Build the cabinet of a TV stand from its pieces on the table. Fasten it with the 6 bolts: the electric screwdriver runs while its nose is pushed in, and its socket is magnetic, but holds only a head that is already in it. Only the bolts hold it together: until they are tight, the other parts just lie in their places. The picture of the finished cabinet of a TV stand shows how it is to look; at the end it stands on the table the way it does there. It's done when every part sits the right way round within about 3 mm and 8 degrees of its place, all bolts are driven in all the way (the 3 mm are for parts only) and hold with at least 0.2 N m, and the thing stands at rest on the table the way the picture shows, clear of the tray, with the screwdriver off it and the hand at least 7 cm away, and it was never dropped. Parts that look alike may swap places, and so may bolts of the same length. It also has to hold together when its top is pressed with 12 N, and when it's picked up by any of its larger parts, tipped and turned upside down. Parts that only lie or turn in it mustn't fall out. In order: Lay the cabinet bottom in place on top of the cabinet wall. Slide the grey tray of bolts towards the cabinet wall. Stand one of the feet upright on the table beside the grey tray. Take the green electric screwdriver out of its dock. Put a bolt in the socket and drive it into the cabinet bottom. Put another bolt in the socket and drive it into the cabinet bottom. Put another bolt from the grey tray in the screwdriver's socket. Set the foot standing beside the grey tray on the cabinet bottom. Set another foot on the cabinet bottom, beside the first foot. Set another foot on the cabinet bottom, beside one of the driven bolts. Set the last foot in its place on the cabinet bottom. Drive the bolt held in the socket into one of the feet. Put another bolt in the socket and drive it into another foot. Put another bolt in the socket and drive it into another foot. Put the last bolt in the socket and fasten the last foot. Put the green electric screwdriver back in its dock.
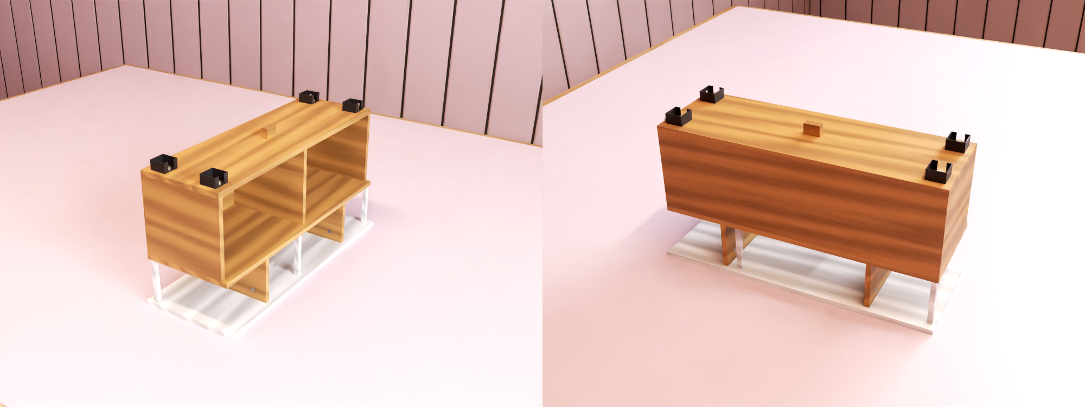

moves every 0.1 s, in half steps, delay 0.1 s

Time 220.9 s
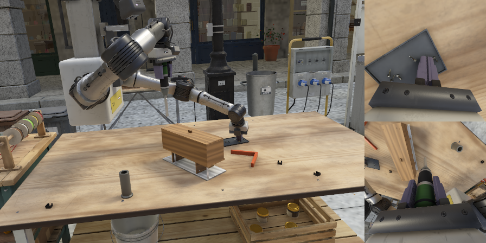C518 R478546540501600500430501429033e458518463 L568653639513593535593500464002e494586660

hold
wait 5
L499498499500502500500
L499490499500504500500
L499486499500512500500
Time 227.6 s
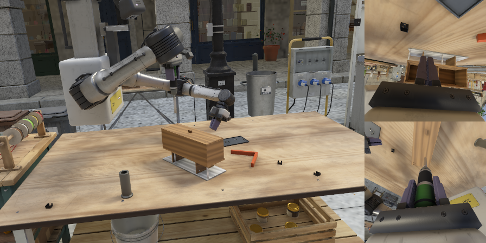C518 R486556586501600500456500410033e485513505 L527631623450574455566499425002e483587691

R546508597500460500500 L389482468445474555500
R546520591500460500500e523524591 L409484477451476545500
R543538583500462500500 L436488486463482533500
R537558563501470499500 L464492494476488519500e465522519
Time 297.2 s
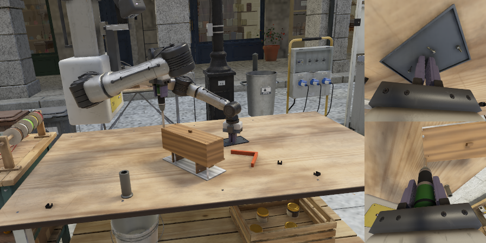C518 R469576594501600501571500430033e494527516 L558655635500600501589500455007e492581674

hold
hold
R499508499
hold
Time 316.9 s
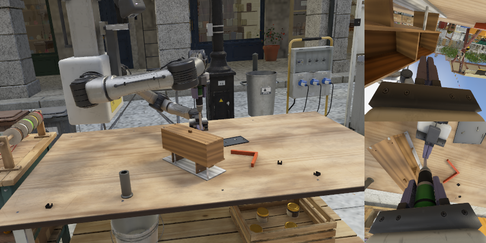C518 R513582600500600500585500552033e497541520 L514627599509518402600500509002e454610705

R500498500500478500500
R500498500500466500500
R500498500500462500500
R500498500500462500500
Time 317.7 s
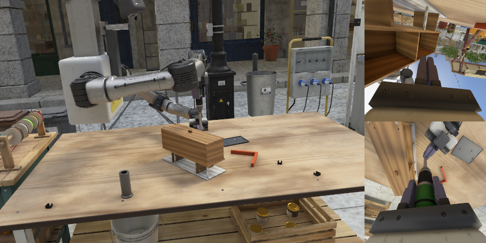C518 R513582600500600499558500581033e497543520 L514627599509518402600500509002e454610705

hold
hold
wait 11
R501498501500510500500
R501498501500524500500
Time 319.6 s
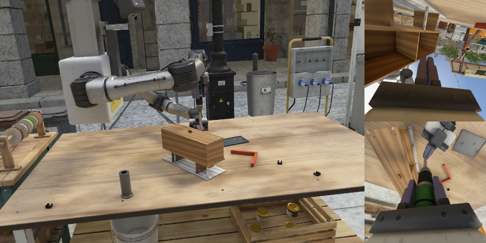C518 R513582600500600499573500568033e497542520 L514627599509518402600500509002e454610705

R500498500500528500500
R500498500500514500500
hold
hold
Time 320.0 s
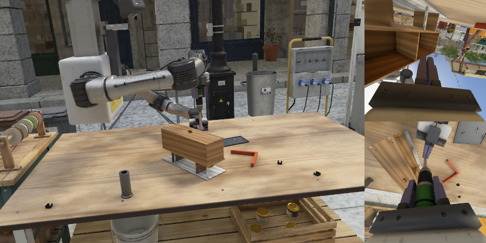C518 R513581600500600500585500553033e497541520 L514627599509518402600500509002e454610705

hold
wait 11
R501498501500506500500
R501498501500518500500
R500498500500532500500
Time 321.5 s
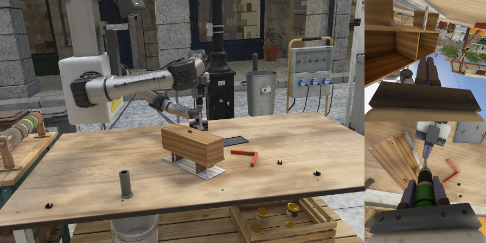C518 R513582600500600500587500550033e497541520 L514627599509518402600500509002e454610705

R500498500500538500500
R501498499500538500500
R501498499500538500500e497490500
R501498499499534499500
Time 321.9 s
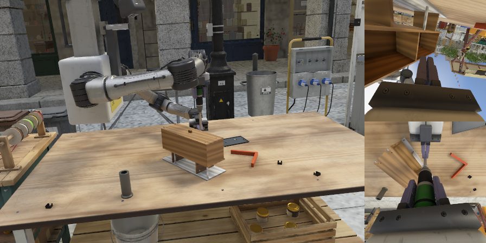C518 R514582600500600500597500526033e497541520 L514627599509518402600500509002e454610705

R500498500499520499500
hold
hold
hold
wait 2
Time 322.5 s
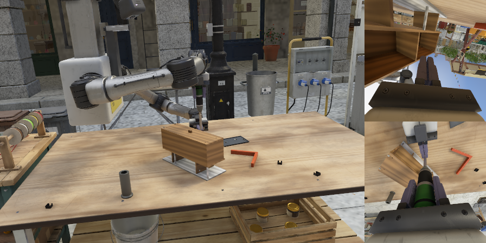C518 R514582600501600499599500514033e497540520 L514627599509518402600500509002e455611705

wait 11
R500498503
R499498504
hold
hold
R498498496
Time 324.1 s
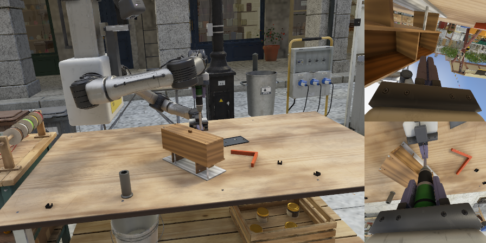C518 R513582600501600499599500514033e497540520 L514627599509518402600500509002e455611705

R500498494
R504498498
R506498503
R503498503
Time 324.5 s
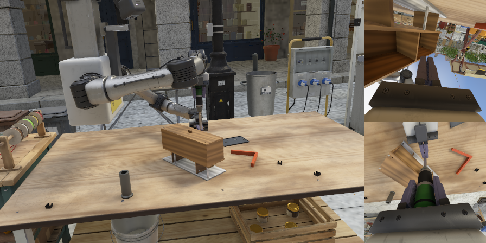C518 R513582600501600499599500513033e497540520 L514627599509518402600500509002e455611705

R497498500
hold
hold
hold
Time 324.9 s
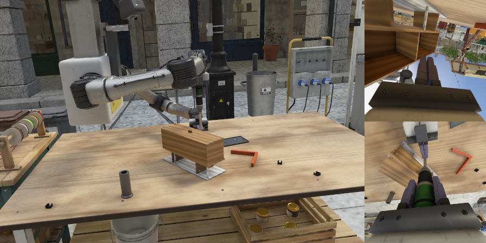C518 R513582600501600499599500514033e497540520 L514627599509518402600500509002e455611705

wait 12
R500498500500502500500
R501498499500512500500
R501500499500528500500
R501500499500536500500
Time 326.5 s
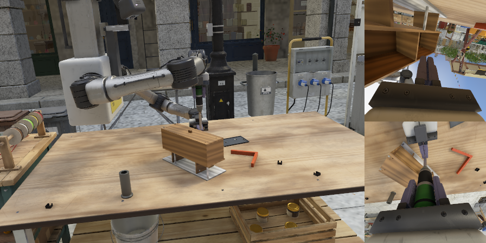C518 R513582600500600499599500510033e497540520 L514627599509518402600500509002e455611705

R503498500500538500500
R503498500500538500500
R500498500500538500500
R500500500500526500500
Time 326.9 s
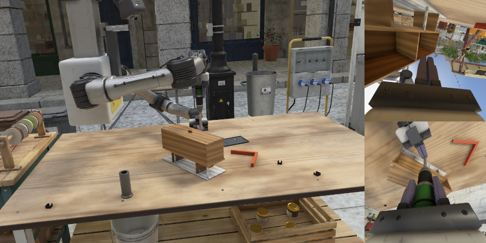C518 R514582600500600500599500483033e497539520 L514627599509518402600500509002e455611705

hold
hold
R500498500
Re499492499
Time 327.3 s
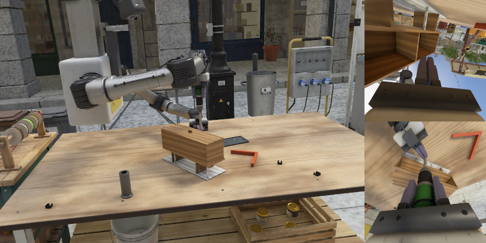C518 R514582600500600500596500472033e497539520 L514627599509518402600500509002e455611705

hold
hold
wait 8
R500494500
R500490500
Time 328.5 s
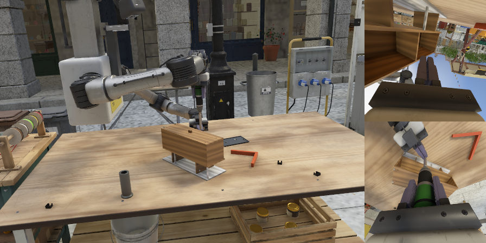C518 R514582600500600500596500472033e497538520 L514627599509518402600500509002e455611705

R501486501
R501486501
R500486500
R500488500
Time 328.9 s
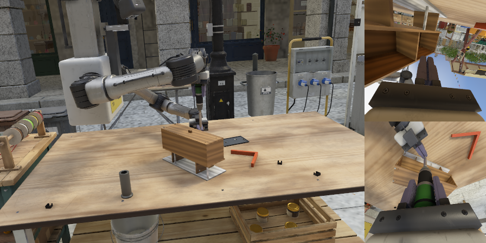C518 R514579600500600500596500472033e497537520 L514627599509518402600500509002e455611705

R500492500
hold
hold
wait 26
R500496500 L503502503503500500500
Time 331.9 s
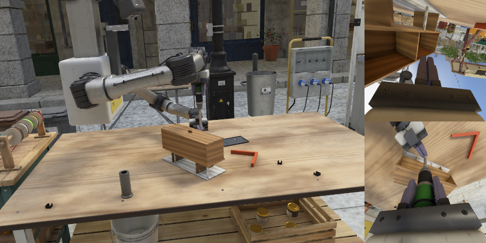C518 R514578600500600500596500472033e496537520 L514627599509518402600500509002e455611705

R500486500 L510506513511502500500
R500476500 L520512528524504501500
R501470501 L538518547544506503500
R501472501 L552524561560508504500
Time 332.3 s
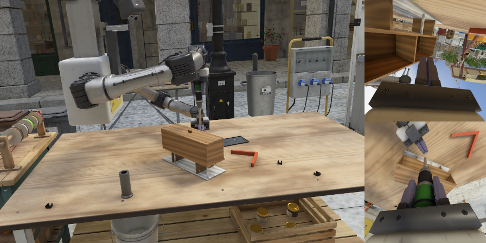C518 R513575599500600500596500472033e496536520 L516629603507529405600500508002e457607707

R501482501 L567524569569510503500e569400500
L574526571575512500500
L578524566576512498500
L581526563576510498500
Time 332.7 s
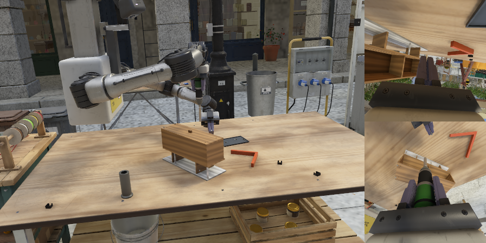C518 R514573600500600500596500472033e496534520 L530635617500571430600500500002e470588707

L586526558576510495500
L590528553575510494500
L587534542571510493500e563464400
L577542532562510493500
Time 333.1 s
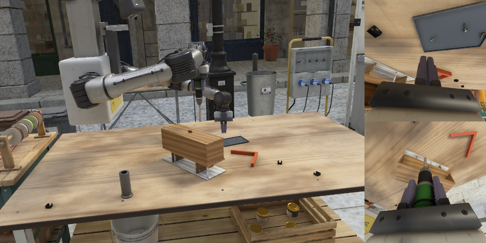C518 R514573600500600500596500472033e496534520 L548641630498597476600500493002e485577693

L549550519541506495500
L523556508520504497500
L504550501
L499536499
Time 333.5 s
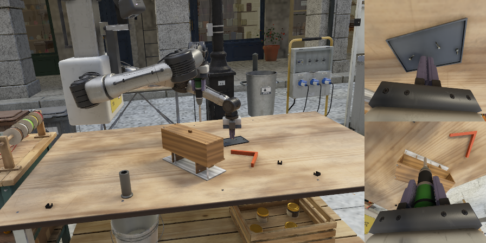C518 R514573600500600500596500472033e496534520 L557650635500600502599500489002e492577677

L500522497500500500500
L501514499500500500514
L500508500500500500508
hold
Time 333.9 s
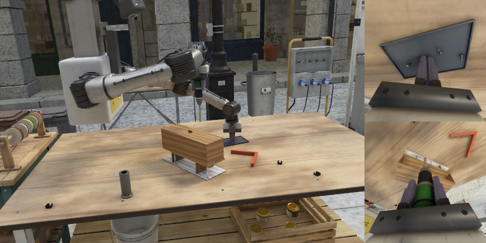C518 R514573600500600500596500472033e496534520 L557655634500600502599500489002e492580675

hold
hold
hold
hold
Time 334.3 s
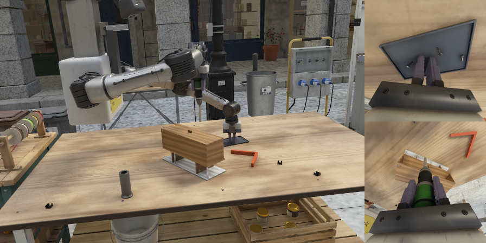C518 R514573600500600500596500472033e496534520 L557655634500600502599500489009e492580675

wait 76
L500502500
L501506501500502500491
hold
hold
hold
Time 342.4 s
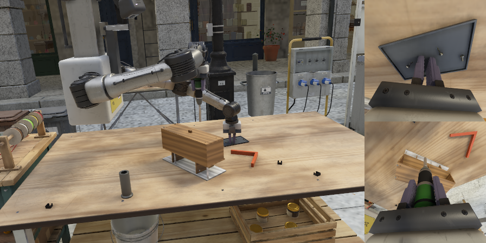C518 R514573600500600500596500472033e496534520 L557655634500600501599500488010e492580675

hold
hold
hold
hold
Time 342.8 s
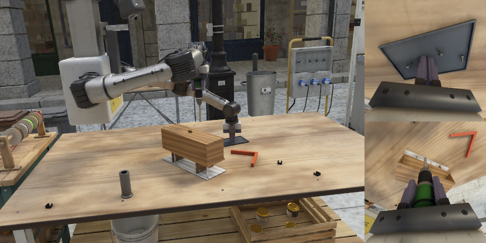C518 R514573600500600500596500472033e496534520 L557655634500600501599500488002e492580675

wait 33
L499502501
L499490501
L499474501
L499450499497500500500e503468520
L493436496490498502500
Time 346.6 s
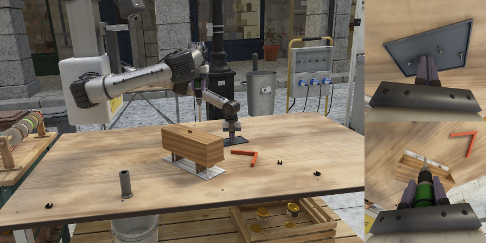C518 R513573600500600500596500472033e496534520 L557652635500600502599500488002e492579676

L471436478472496503500
L444446460452496507500
L424464447434494509500
L417474440425492509500e442542583
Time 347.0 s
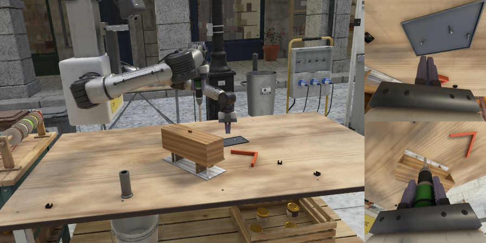C518 R514573600500600500596500472033e496534520 L549639629499597478600499490002e489575687

L414484437421492507500
L415486435420494506500
L414490437420494506500
R499498499500502500500 L415490438421492505500
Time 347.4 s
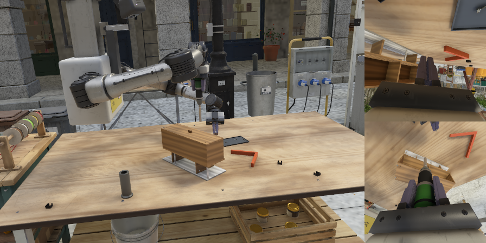C518 R514573600500600500596500472033e496534520 L531636615497571429600499496002e476586702

R497506503500506500500 L421490441422492503500
R495518509500510500500 L431490448429492502500
R496536510500510500500 L448494462446494501500
R499544507501508499500 L466496478465496499500
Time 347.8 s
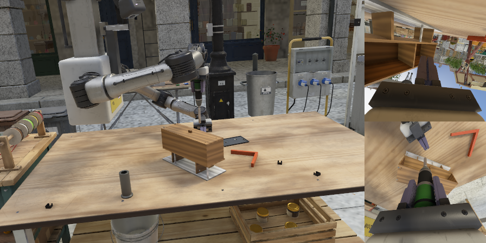C518 R513575601500600500595500467033e496535521 L516633603501527404600500501002e460606705

R501540501 L486498489482498499500
R503528500 L496500496
R503514500
L500500500
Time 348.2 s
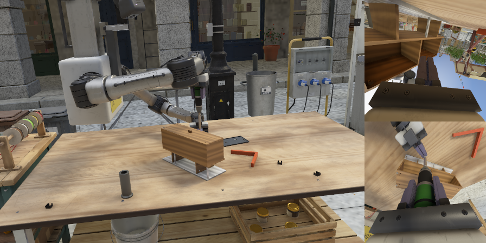C518 R513583601501600500594499465033e497539521 L513633601502516401600500502002e453614703

hold
hold
R500498500
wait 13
R500500500
R500504500
R499510501
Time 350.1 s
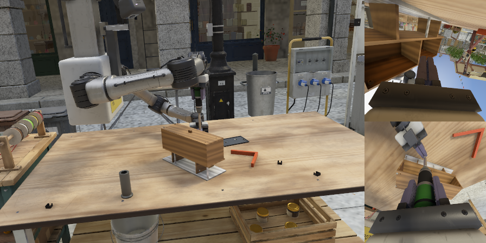C518 R513584601501600500594500465033e497540521 L513633601502516401600500502002e453614703

R499512501
R499512501e500500500
R500508500
R500504500
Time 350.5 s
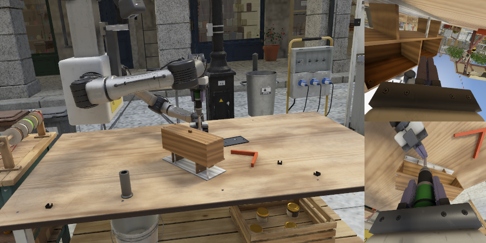C518 R512586602501600500594500465033e497541521 L513633601502516401600500502002e453614703

R501502499
R501502499
hold
R500500500
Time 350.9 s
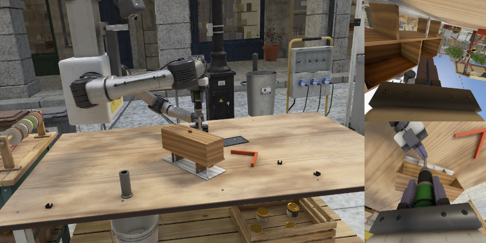C518 R513587601500600501594500465033e497541521 L513633601502516401600500502002e453614703

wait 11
R500500500499496501500
R500500500499484501500
R500500500500470500500
R500500500500462500500 L501498501
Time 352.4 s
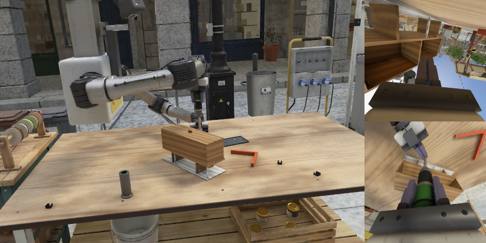C518 R513587602500600500595500469033e497541521 L513633601502516401600500502002e453614703

R500500500500462500500
R500500500499462501500
R500500500499464501500
R500500500499478501500
